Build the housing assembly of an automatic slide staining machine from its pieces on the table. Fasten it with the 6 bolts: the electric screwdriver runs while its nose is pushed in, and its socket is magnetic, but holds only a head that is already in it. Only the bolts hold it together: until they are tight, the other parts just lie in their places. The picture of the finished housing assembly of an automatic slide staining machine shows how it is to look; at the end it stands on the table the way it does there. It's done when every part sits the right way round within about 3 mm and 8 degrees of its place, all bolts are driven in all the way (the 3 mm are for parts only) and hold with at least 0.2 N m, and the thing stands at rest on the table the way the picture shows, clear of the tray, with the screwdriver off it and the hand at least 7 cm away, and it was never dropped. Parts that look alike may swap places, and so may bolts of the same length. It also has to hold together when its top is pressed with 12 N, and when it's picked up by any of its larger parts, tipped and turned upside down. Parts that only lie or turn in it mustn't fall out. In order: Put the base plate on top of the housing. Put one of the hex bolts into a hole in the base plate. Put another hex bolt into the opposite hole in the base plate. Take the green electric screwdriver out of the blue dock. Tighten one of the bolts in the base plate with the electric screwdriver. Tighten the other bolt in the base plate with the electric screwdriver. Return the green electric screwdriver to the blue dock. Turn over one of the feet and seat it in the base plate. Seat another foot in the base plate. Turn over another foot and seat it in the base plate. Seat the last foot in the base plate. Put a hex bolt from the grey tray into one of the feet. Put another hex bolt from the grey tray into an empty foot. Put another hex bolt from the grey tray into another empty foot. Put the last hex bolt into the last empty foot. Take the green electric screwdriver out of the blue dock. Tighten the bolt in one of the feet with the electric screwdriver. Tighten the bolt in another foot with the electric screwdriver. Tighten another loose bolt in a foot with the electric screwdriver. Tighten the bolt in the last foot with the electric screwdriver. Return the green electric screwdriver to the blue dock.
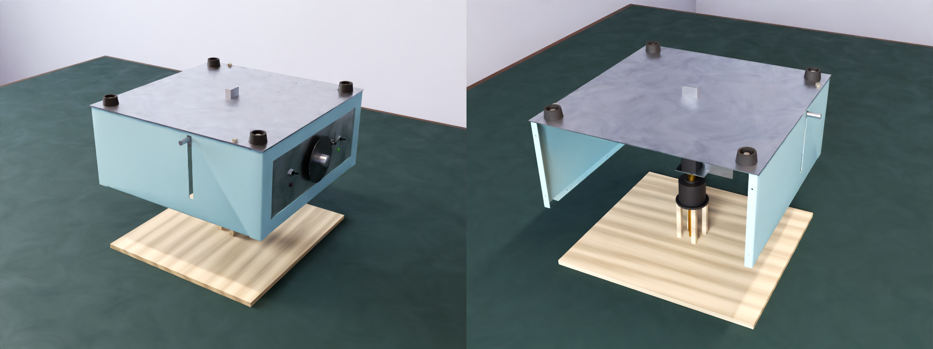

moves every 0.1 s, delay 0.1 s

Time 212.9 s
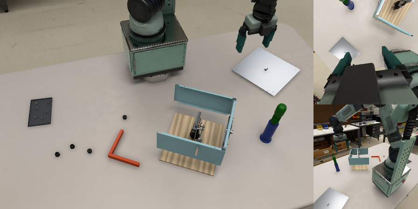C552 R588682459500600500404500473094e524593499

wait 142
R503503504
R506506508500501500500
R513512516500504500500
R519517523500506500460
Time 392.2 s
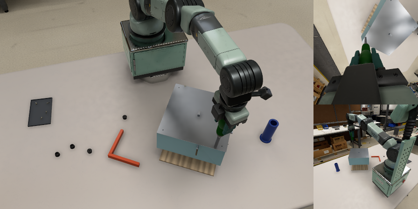C552 R552682375500599513460488591034e525638443

R512500509494500510500
R509501513492499508500
R504500515490499505500
R500500516488499502500
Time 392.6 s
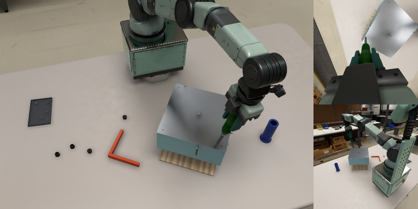C552 R557682378487599505461490592034e532633449

R494500516488499498500
R490501515489499495500
R487501511492500492500
R484500507495500490500
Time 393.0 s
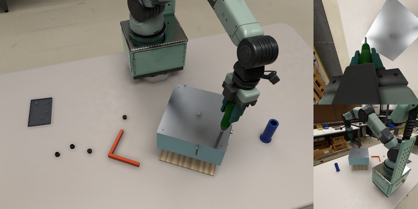C552 R556682384490599489460506592034e531613466

R483500501498499489500
R483501496502499488500
R486501491505499489500
R489501488508499491500
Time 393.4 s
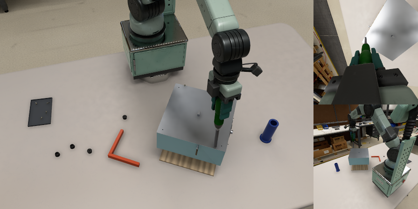C552 R549682386506599486461515591034e522605470

R497501486509499496500
R506500487509499503500
R511500491507500507500
R512500496503500508500
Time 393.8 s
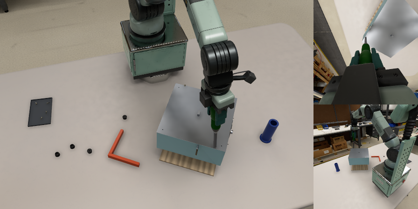C552 R547682381511599499461505592034e520612460

R510500500500500507500
R509501502498500506500
R505502502
R502503501499500502500
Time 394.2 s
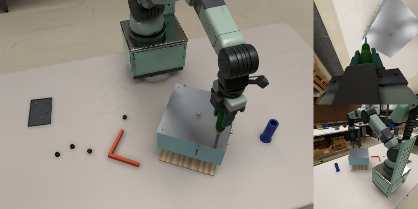C552 R551681380501600500461500592034e525617457

R501504500
R501505500
R500505500500500500500
R500504500
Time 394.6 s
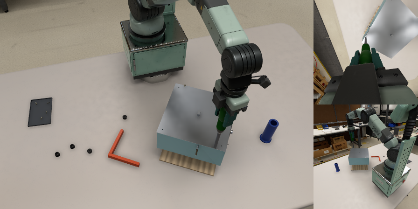C552 R552682380500600500461500592034e526617458

R500503499
hold
hold
hold
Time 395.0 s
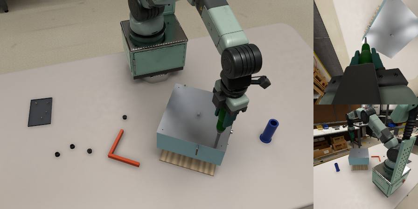C552 R552682380500600500461500592034e526618458

hold
hold
hold
R500501500
